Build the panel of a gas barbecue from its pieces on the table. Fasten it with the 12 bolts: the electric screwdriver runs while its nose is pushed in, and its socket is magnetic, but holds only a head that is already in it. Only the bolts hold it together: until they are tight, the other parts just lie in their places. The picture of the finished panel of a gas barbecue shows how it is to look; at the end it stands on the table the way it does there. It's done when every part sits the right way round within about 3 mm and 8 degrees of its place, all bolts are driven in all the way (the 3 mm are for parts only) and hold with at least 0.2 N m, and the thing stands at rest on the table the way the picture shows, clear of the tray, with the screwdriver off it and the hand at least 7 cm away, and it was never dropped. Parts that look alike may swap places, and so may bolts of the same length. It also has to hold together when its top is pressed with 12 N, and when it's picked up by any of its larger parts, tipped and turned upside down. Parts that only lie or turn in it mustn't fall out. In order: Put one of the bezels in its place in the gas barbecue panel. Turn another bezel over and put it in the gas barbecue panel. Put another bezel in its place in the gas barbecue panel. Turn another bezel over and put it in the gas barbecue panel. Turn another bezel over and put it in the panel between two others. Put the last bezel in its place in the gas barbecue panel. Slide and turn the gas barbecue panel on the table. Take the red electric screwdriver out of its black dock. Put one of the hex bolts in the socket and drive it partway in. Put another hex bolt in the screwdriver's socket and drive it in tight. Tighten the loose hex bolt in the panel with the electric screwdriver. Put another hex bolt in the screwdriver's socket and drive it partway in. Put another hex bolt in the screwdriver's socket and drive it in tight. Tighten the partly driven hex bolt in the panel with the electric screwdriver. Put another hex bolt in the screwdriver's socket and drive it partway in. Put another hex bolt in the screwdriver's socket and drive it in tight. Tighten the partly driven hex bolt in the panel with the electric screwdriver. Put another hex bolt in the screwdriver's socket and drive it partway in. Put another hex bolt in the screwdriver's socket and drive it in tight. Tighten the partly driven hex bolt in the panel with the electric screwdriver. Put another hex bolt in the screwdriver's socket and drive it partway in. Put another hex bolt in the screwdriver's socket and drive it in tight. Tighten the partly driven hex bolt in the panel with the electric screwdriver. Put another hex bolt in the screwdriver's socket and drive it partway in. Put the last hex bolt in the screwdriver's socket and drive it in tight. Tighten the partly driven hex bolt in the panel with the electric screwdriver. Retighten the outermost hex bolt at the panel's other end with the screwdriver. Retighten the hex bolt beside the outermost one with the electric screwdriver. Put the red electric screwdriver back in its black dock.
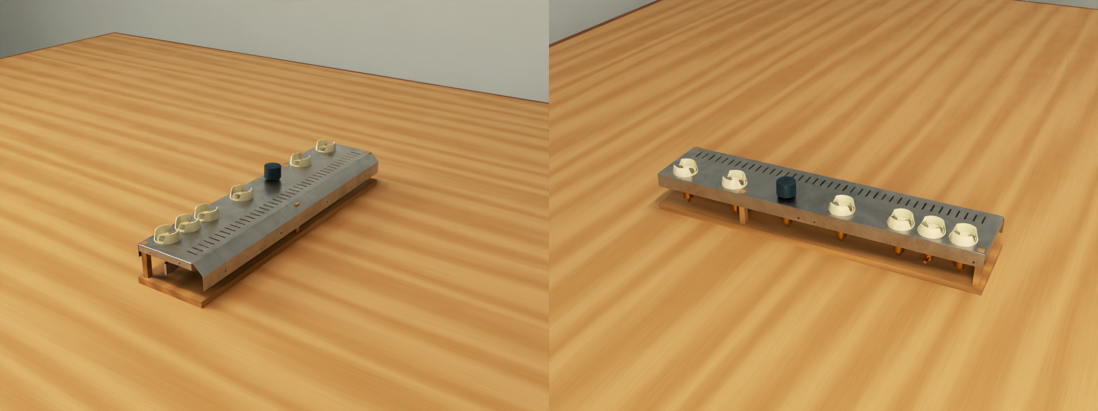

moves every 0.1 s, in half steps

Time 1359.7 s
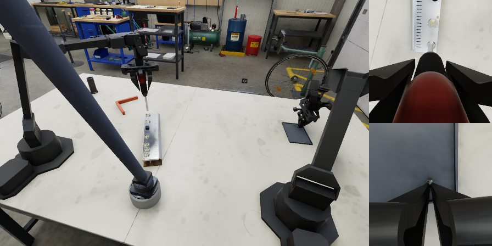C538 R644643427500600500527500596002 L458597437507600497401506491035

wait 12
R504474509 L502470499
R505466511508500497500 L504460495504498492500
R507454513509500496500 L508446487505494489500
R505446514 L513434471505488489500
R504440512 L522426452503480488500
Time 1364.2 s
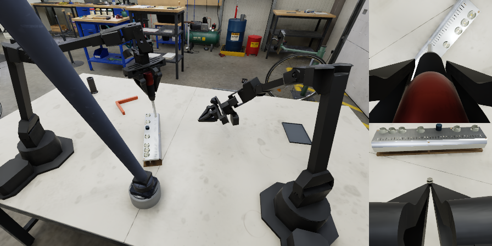C538 R516619411415553495492496600002 L471584404511599498422508438035

R361462492495496528500
R361462489494496529500
R367466490493498527500
R374470489495498523500
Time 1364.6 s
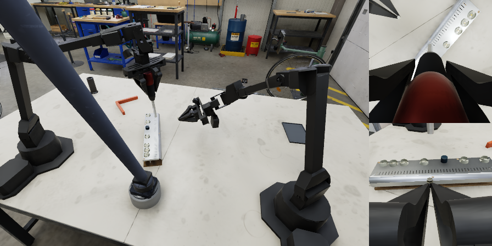C538 R497616409410542491490499600002 L471584404511599498422508438035

R385476491496500518500
R397482493496500515500
R415488495
R433492499
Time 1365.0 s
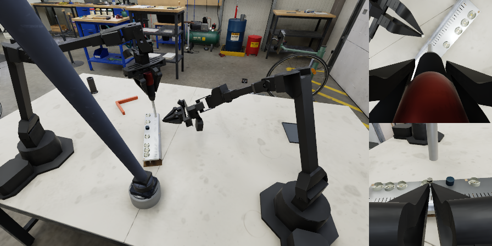C538 R479616406407535489489502599002 L471584404511599498422508438035

R452492502502502506500
R467490506
R479486508
hold
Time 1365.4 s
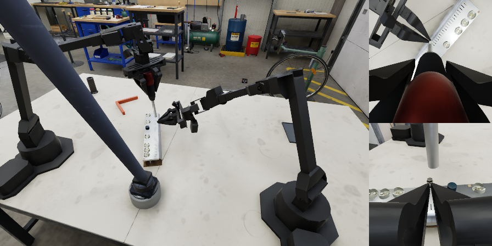C538 R475617406407534489490502599002 L471584404511599498422508438035

hold
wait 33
R494480505
R492466506504500505500 L502478499
R491452504507500507500 L500474500501500492500
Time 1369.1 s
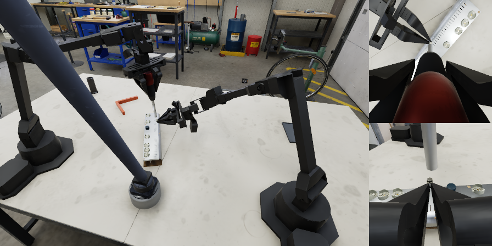C538 R475617407407534490490503599002 L471584404511599498422508438035

R489446505507498507500 L498472501
R489444505
R489442505
R491442504
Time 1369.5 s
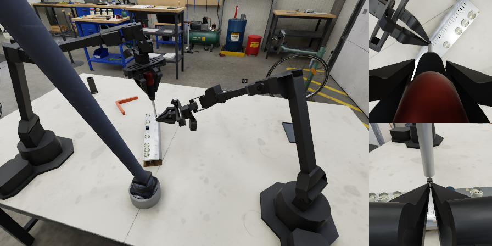C538 R474615407407534489490503599002 L471584404511599498422508438035

R492442503
R494440502
R494442502 L497472500501496494500
L497474500
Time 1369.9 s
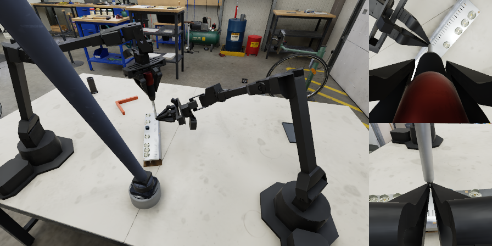C538 R474614407407534489489503599002 L471583404511599498423507437035

R494448502 L496474498500500493500
L500474497501506492500
R495448504509500509500 L502474499500498490500
R496446505 L503474500499484491500
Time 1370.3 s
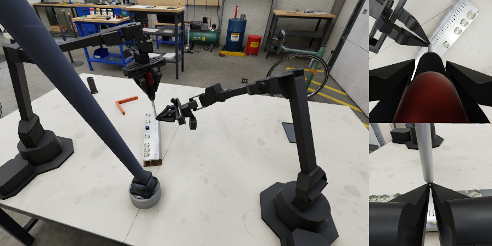C538 R474614407407534489489503599002 L471583404511599498423507437035

L501474502499470491500
L500474503500468493500
R495446504
R494446502 L496476501501496494500
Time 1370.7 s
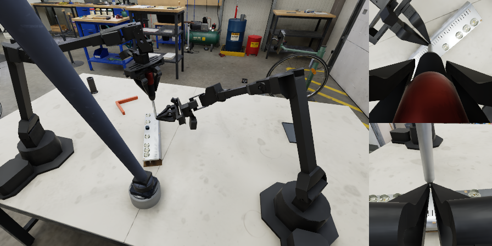C538 R474613408407534489489503599002 L471583404512599498433506426035

L496476498504516495500
L495476496503530493500
R494446502 L496476495504536492500
R494444502 L499476496503530490500
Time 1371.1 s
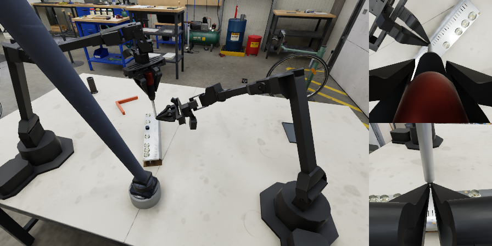C538 R474613407407534489489503599002 L471583404511599498424507435035

L500476497501510492500
L503474500501488492500
L501474502500470493500
R494444505 L500476503501466494500
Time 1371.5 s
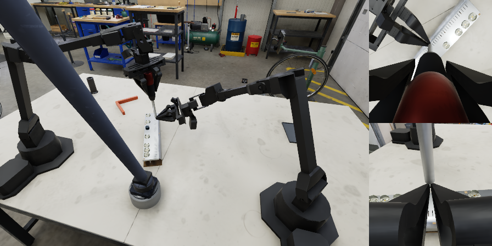C538 R474613407407534489489502599001 L471584404511599498427507432035

L497476502501486494500
L496476501504512495500
R494444505 L497476500504530495500
R494442505510500510500 L499478498505538494500
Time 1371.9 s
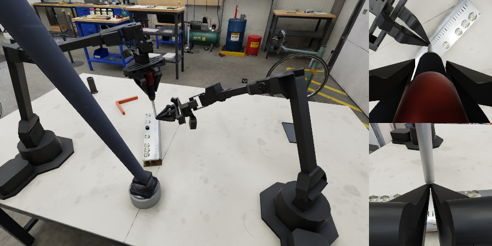C538 R474613407407534489489503599001 L471583404511599498423507436035

R494440505 L500480500505532494500
R495438506
L500482500501494494500
L500482500496470495500
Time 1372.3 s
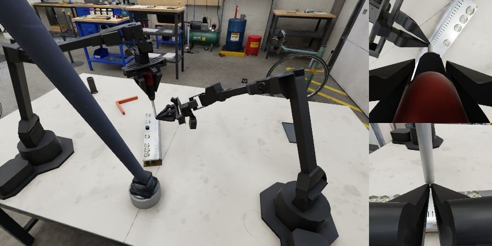C538 R474613407407534489489502599002 L471583404511599498417508445035

L500482500494448495500
L500482500494442495500
R495438506508502511500
L502480499499486496500
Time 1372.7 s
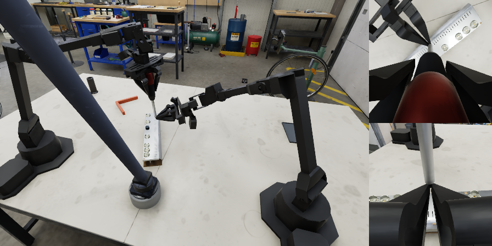C538 R474613407407534489489502599001 L471583404511599498437506422035

L500480497501504494500
R495440504
R497448502507500510500 L500478497
R497454502506500508500 L500474497501502492500
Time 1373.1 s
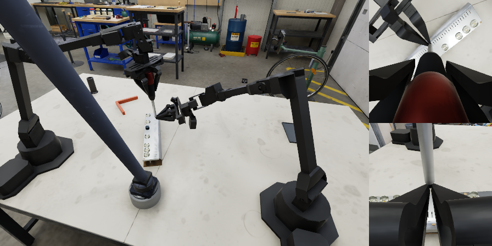C538 R474613407406534489489502599001 L471583404511599498436506424035

hold
hold
hold
R498456504
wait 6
L500474497
hold
hold
hold
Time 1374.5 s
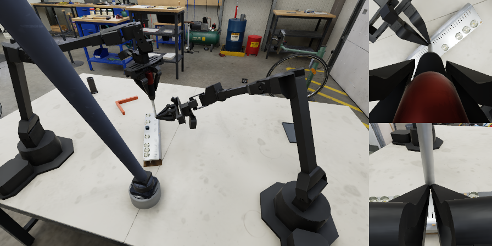C538 R474612407406533489489502599001 L471583404511599498436506424035

hold
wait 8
R497458502
hold
hold
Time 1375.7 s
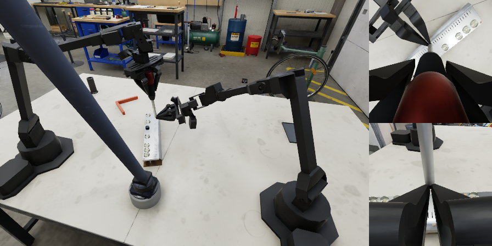C538 R474612407406533489489502599001 L471583404512599498436506424035

hold
R497458502506502505514
R497458502506502505508
hold
hold
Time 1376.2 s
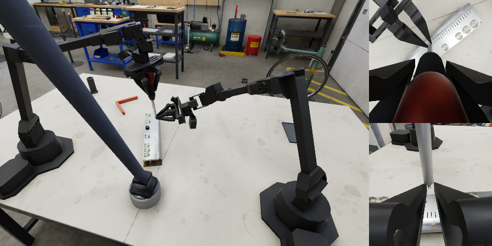C538 R474612408406533490490502599008 L471583404512599498436506424035

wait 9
R497460500
R497474500504500505500 L500472497
R497490500500500503500 L500470497
R500496500 L502472499
R500500503 L503474500501500494500
R496502508502500499500 L501474504501502494500
R492502516504500495500 L497474510501506494500
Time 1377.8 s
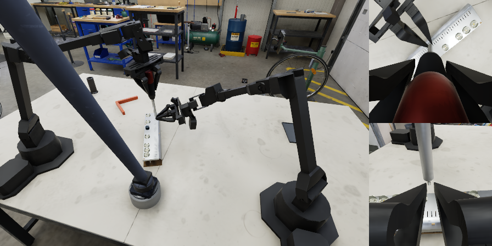C538 R474614408406534489489502599008 L471582404512599498435506424035

R484506529506500484500 L489476523504514495500
R475510545509498474500 L478476538505522494500
R471520555509498464500 L468484558506532495500
R467530563511496457500 L459494576506542495500
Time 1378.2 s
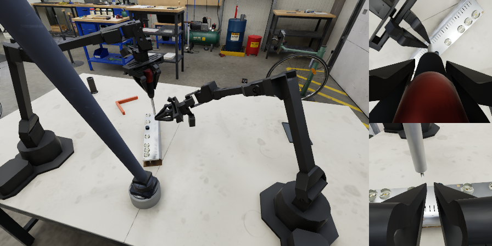C538 R472618413412546489490504599008 L470583409510599498426506433035

R467536563513496456500 L454508594508554497500
R470538558512496459500 L454526607507562500500
R475534545511496470500 L457534608507562500500
R483530532509496481500 L460536602506560498500
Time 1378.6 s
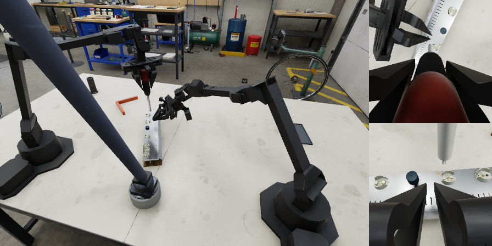C538 R468626422425565490490504599008 L463589424508600497408506462035

R488520521 L468540589504550499500
R492510513506498498500 L477540574504540499500
R491498509 L484534553502528499500
R490490507 L491528536502518499500
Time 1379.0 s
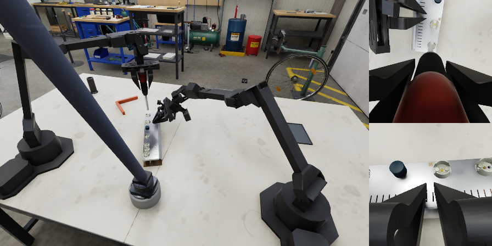C538 R467631424428569490489503599008 L458597437506600497401505487035

L495518521
R491490504504500502500 L498512511502504496500
L501504504502502496500
hold
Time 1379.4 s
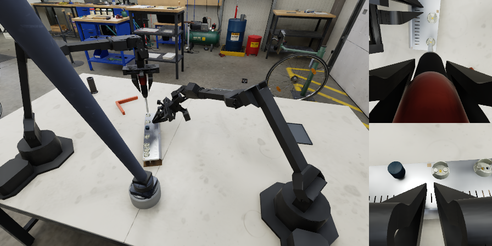C538 R467631424428569490489503599008 L458601439505600497400505491035

hold
hold
hold
hold
hold
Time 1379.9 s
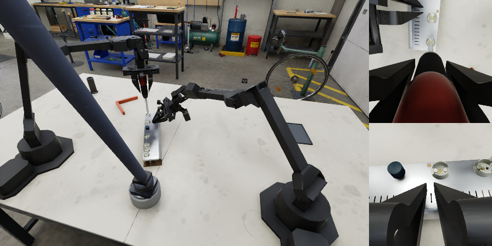C538 R467631424428569490489503599008 L458601439505600497400505491035

hold
hold
hold
hold
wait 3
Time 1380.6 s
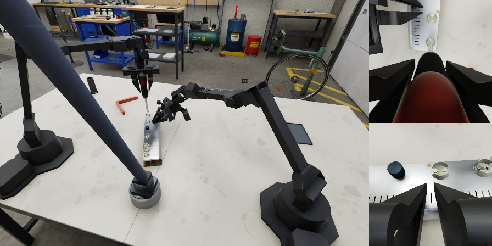C538 R467631424428569490489503599008 L458601439505600497400505491035

hold
hold
hold
hold
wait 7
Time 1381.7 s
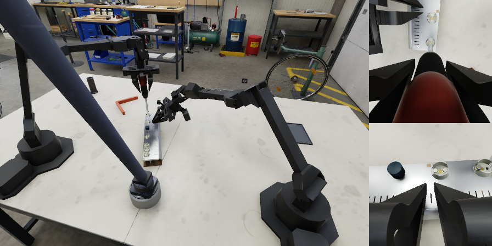C538 R467631424428569490489503599008 L458601439505600497400505491035

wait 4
L501486504
L501484504504498495500
L499484506
hold
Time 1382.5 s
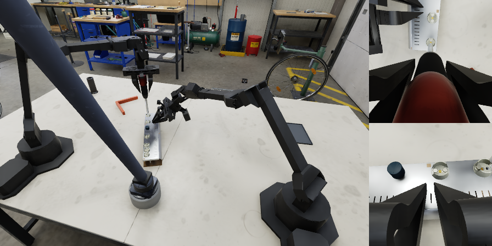C538 R467631424428569490489503599008 L458602439505600497401505491035

hold
hold
hold
hold
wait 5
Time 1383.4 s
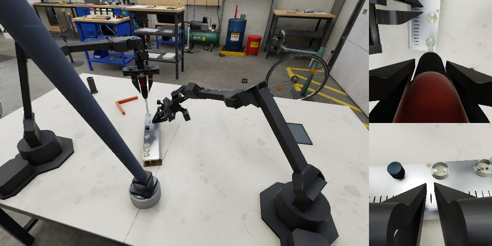C538 R467631424428569490489503599008 L457602439505600497401505491035

hold
hold
hold
hold
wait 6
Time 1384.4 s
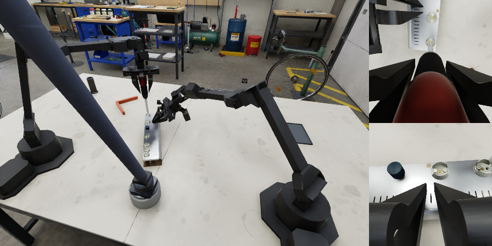C538 R467631424428569490489503599008 L457602439505600497401505491035

hold
hold
hold
hold
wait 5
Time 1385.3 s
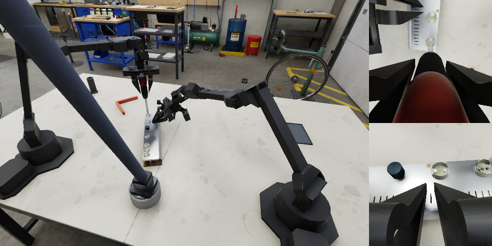C538 R467631424428569490489502599008 L457602439505600497401505491035

L501482504
L499486506
L499488506
hold
hold
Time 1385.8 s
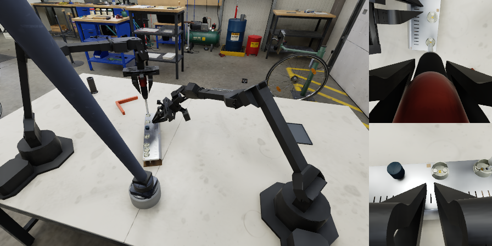C538 R467631424428569490489502599008 L457603440505600497401505491035

hold
hold
hold
hold
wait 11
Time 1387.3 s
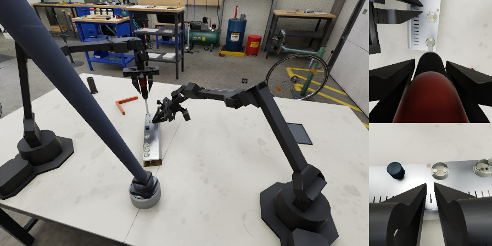C538 R467631424428569490489502599008 L457603440505600497401505491035

hold
hold
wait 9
L500484503
L501488502
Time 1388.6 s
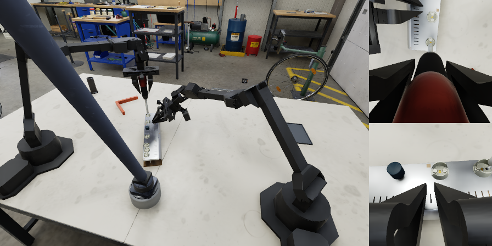C538 R467631424428569490489502599008 L457603440505600497401505491035

L501490502
L501488502
hold
hold
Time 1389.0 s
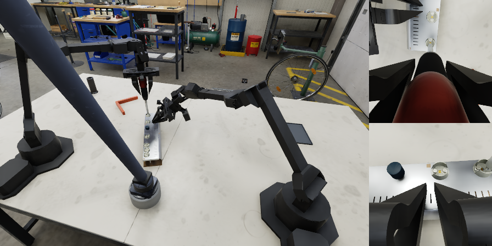C538 R467631424428569490489502599008 L457604440505600497401505491035

hold
hold
hold
hold
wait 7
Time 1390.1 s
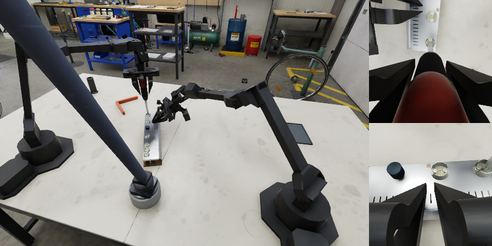C538 R467631424428569490489502599008 L457604440505600497401505491035

hold
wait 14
L503482500
L503486498
hold
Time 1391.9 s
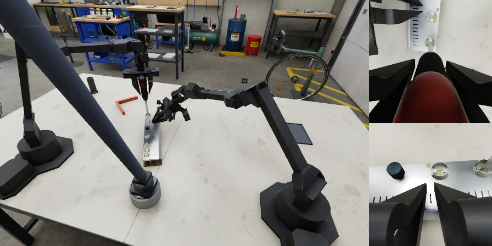C538 R467631424428569490489502599008 L457605440505600497401505491035

hold
hold
hold
hold
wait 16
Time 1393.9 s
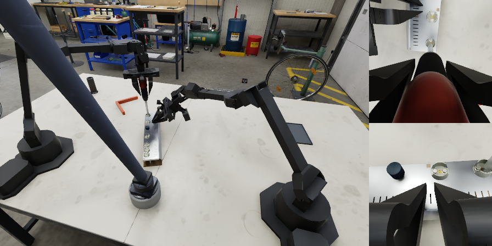C538 R466631424428569490489502599008 L457605440505600497401505490035

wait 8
L503482498
R497498500502500499500 L503488500502500496500
R500508497500500497500 L501496502502500499500
R502518496499498496500 L500506500500500500500
R503528493500498493500 L500516500498500504500
R504532492 L499520498
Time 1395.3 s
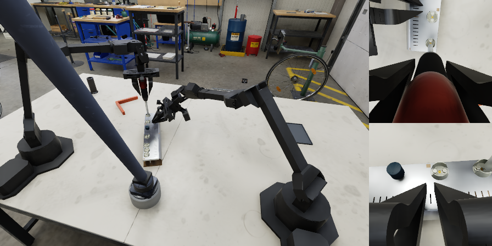C538 R466631424428569490489502599008 L457605440505600497401505490035

hold
L497512500
hold
hold
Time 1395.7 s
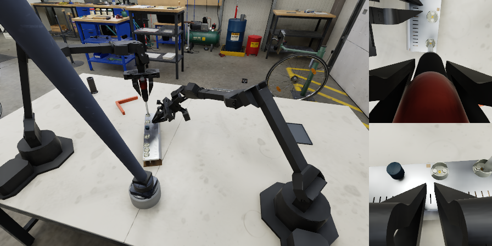C538 R466631424428569490489502599008 L458606440505600497401504490035

hold
L499512498
L499508498
L502486499502500496500
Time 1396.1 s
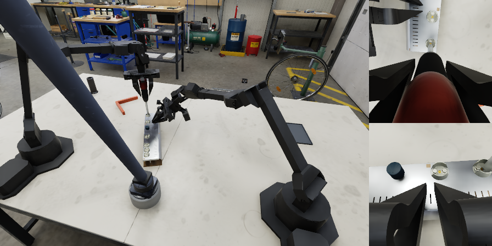C538 R466631424428569490489502599008 L458606440505600497401504490035

L503464500504500492500
L503458500506500491500
hold
hold
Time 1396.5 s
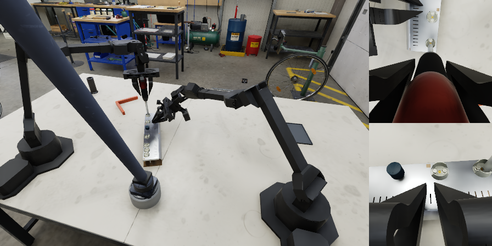C538 R466631424428569491489502599008 L457605440505600497401505490035

hold
hold
hold
hold
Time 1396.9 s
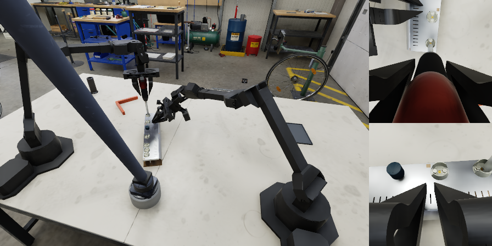C538 R466631424428569491489502599008 L457605440505600497401505490035

hold
hold
hold
hold
